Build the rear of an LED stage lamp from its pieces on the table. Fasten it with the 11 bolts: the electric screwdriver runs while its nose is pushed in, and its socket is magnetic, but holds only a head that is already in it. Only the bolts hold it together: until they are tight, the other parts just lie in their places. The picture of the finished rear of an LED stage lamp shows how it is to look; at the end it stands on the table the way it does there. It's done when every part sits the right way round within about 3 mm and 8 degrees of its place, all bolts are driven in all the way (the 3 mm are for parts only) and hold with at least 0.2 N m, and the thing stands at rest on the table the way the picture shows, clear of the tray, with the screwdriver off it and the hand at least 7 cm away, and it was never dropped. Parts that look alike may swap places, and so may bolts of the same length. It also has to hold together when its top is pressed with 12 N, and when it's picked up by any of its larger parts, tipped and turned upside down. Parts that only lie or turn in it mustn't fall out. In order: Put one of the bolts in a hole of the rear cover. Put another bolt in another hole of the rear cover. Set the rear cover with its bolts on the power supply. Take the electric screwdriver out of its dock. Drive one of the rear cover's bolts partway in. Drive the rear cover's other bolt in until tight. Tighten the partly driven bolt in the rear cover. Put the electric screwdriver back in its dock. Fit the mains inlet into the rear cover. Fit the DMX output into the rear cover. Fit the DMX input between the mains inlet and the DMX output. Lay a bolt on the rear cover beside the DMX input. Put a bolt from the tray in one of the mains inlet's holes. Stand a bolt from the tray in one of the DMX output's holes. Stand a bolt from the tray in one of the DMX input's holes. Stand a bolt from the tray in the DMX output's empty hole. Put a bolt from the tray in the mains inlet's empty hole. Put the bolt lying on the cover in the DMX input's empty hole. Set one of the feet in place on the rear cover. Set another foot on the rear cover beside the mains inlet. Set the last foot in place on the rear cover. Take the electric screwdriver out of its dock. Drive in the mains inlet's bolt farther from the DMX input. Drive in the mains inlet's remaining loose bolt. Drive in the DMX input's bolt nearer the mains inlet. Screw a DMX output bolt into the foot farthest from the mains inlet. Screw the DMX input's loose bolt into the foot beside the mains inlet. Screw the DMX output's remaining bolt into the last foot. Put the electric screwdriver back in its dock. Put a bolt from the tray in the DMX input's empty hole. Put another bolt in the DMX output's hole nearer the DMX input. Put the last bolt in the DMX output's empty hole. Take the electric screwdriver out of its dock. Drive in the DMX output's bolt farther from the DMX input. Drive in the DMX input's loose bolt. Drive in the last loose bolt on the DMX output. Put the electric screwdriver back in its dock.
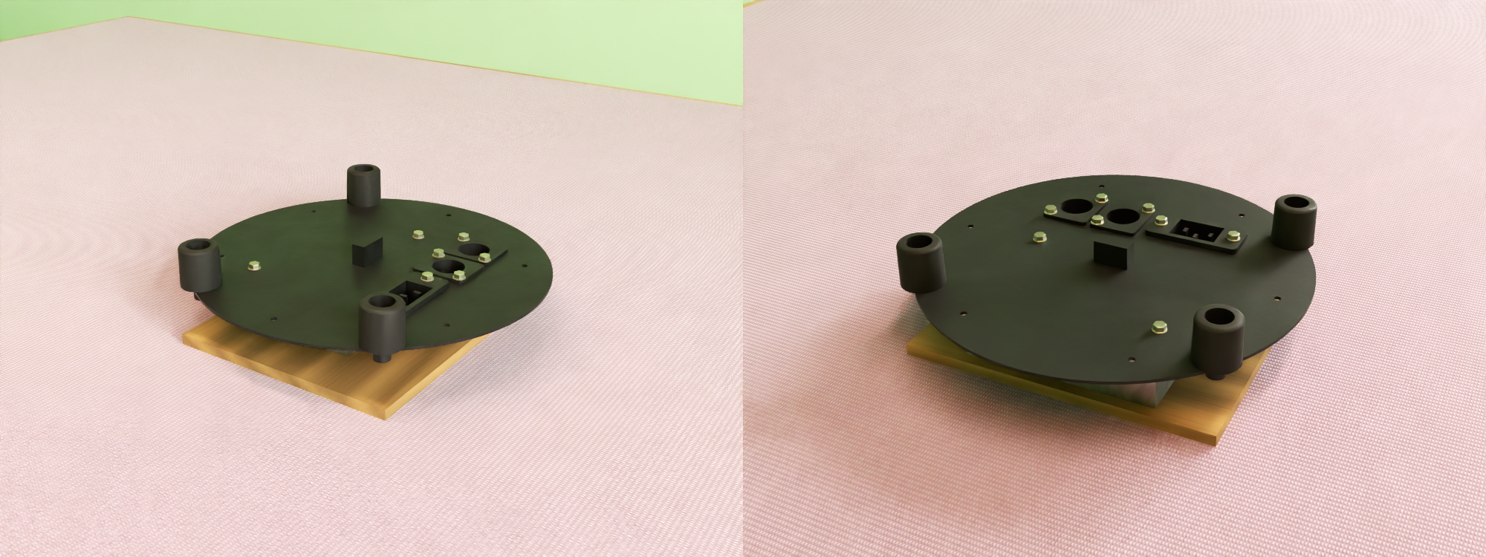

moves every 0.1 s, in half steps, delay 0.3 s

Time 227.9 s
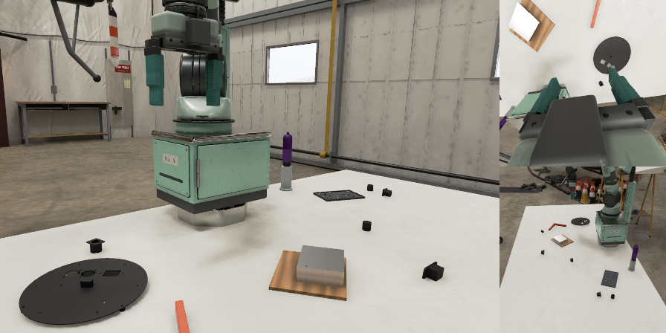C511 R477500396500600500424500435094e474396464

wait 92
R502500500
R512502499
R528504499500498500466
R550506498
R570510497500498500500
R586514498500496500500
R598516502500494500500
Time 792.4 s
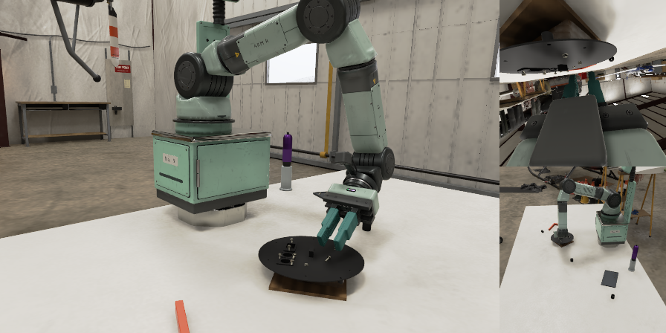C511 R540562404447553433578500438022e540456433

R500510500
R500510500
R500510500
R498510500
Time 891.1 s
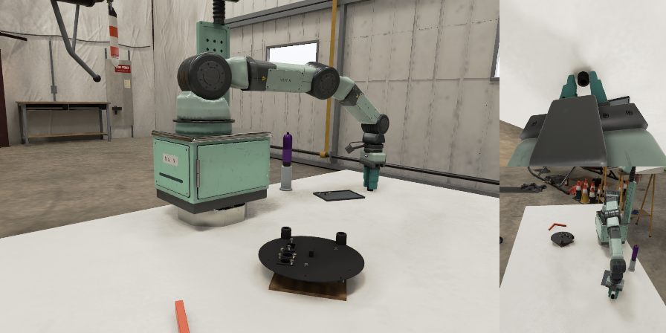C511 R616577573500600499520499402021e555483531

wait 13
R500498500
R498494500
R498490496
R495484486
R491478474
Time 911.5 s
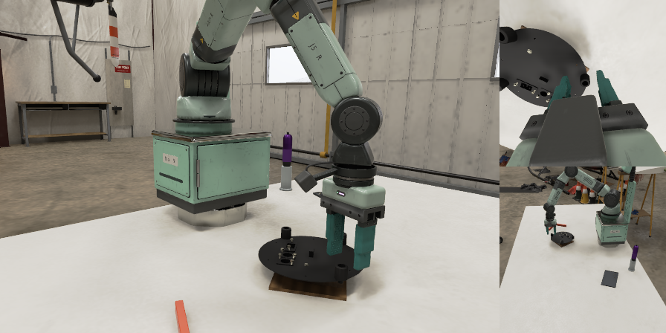C511 R547561392500600500552500414060e504437417

R567472577500494500500
R561474577500494500500
R558478580
R554478584502496500500
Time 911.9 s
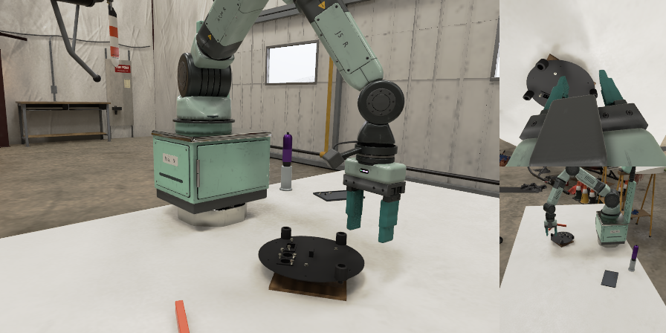C511 R563554409500600500555500416060e513432425

R550478586500494500500
R546476586500494500500
R542478588500496500500
R540478590500496500500
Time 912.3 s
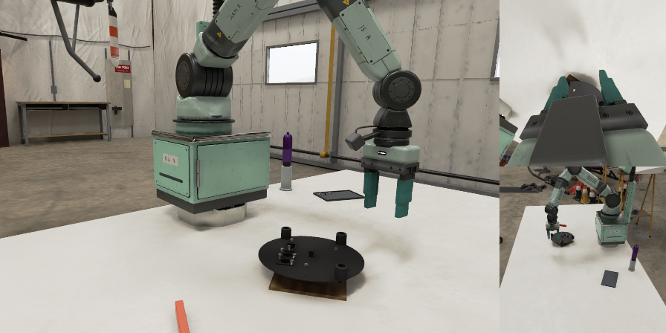C511 R573550424500600500557500418060e521428435

R534478595500494500500
R528478593502494500500
R524478595502494500500
R520480597500496500500
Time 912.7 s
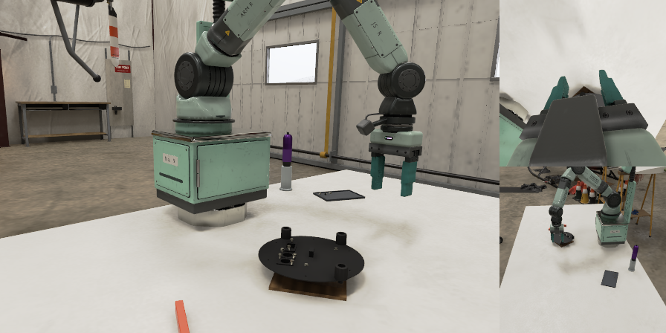C511 R582545444500600500560500420060e528425446

R516478601500496500500
R512478598500494500500e514490543
R506480600500494500500
R502482598500496500500
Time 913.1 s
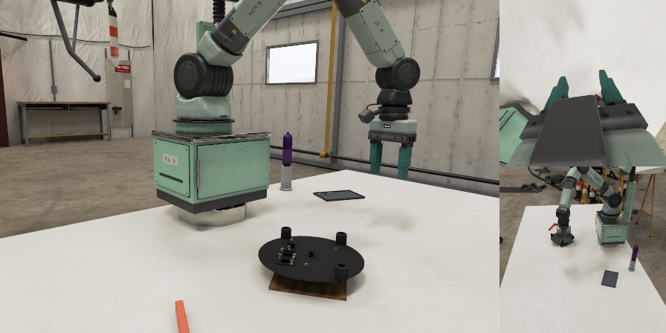C511 R587540465501600500563500422060e532422457

R496482602500494500500
R492482600500494502500
R486482601500494502500
R482480601500496500500
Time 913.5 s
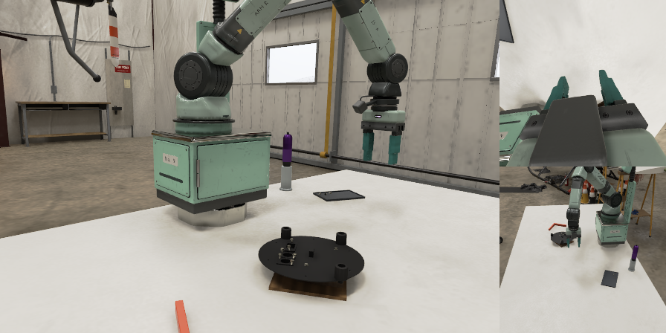C511 R589536486501600500566499425060e534419467

R476482599502496500500
R472482597502494500500
R466484594500494500500
R460484592500494500500
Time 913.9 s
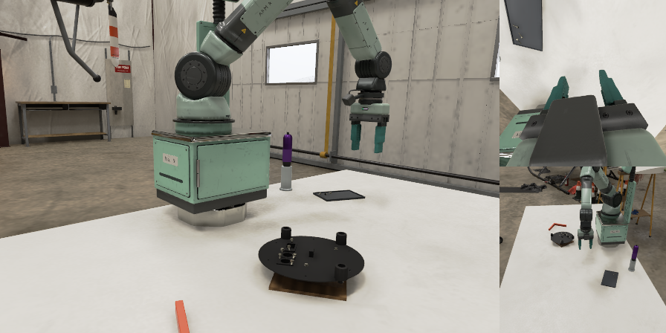C511 R585531511500600500569500428060e534417479

R454486590500494500500
R450486590500494500500
R446486586500494500500
R442484585500494500500
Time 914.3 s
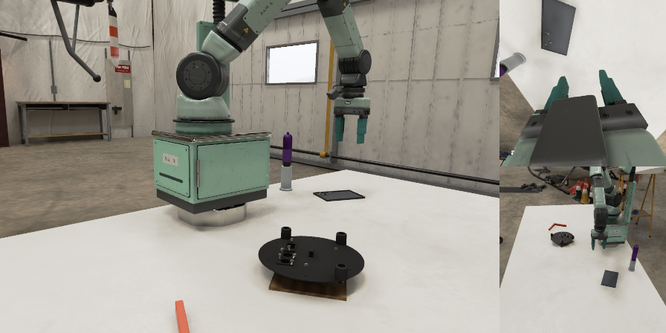C511 R576528531500600500572500431060e532414490

R439484581500494500500
R433486577500494502500
R427486573500494502500
R427488567500494500500
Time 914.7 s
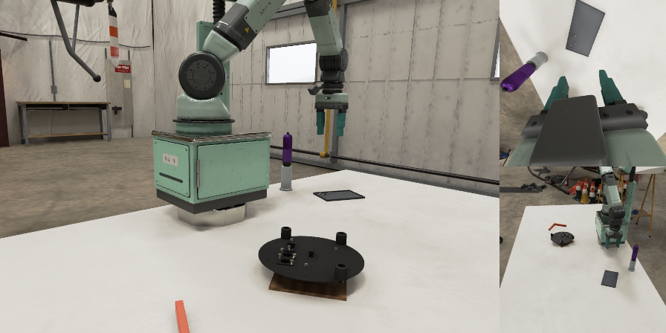C511 R566525547501600500575499434060e528411500

R427490561
R428494555502496500500
R440500543502494500500
R455504530
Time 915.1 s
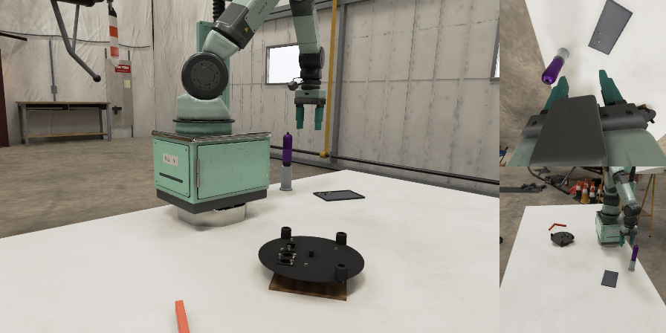C511 R550522562500600499578499437060e522409508

R473508517500498502500
R486506509
hold
hold
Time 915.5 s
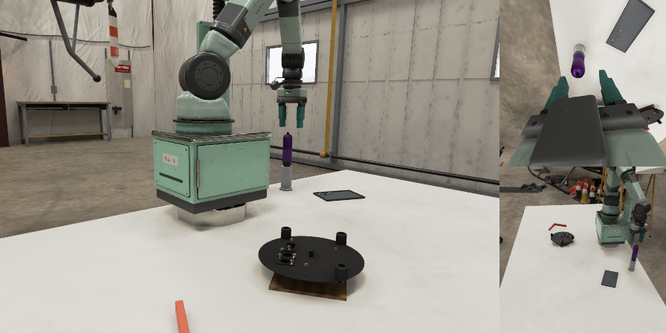C511 R539522571501600500579500439060e519409513

hold
hold
hold
hold
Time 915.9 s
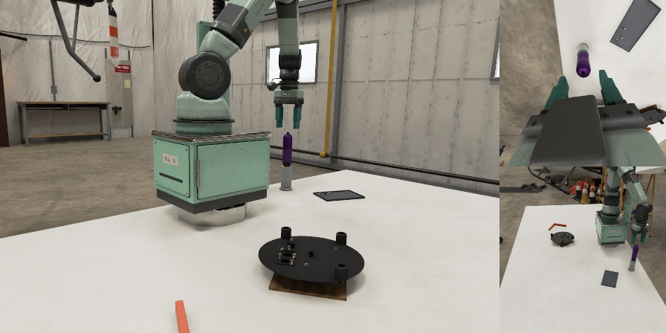C511 R538523571500600500580500439060e519409513

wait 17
R500502500
R500508500
R500516500500500500492
R502528500
R502542500
R500554500
R500560500e527530527
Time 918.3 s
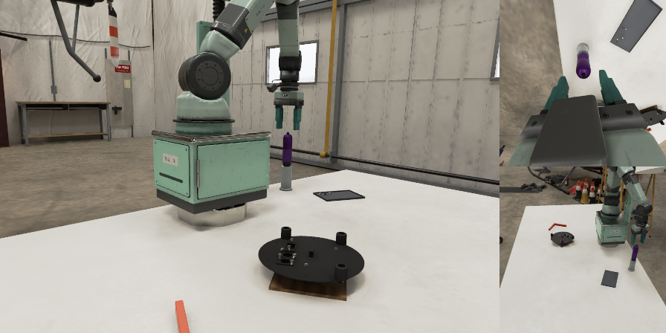C511 R538525571500600500580500440060e521410515

R500554500
R500546500
R500532500
R500520500
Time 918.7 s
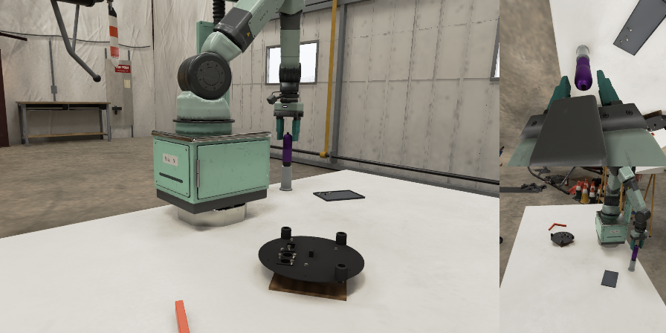C511 R538537571500600500580500439052e526416521

R500508500
hold
hold
hold
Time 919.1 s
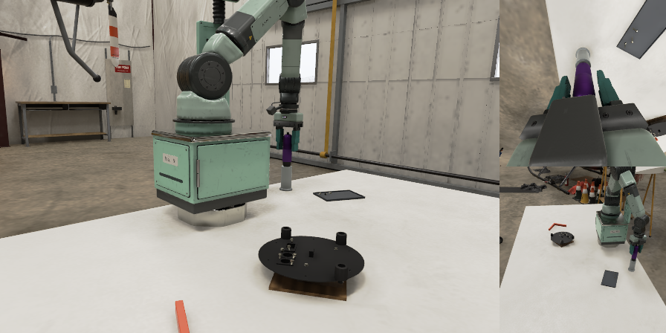C511 R538543571500600500580500440052e528419523

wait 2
R500500500500500500460
R500500500500500500460
R500500500500500500460
R500500500500500500463
hold
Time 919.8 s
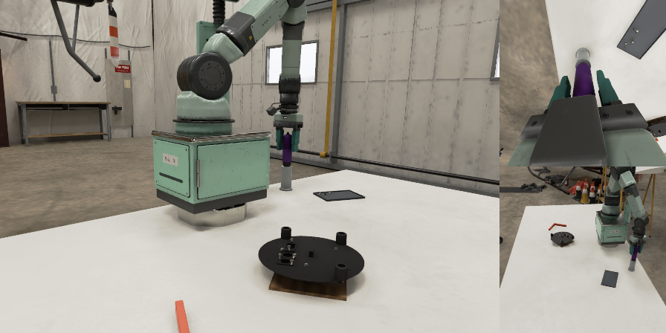C511 R538543571500600500580500439037e528419523

hold
hold
hold
hold
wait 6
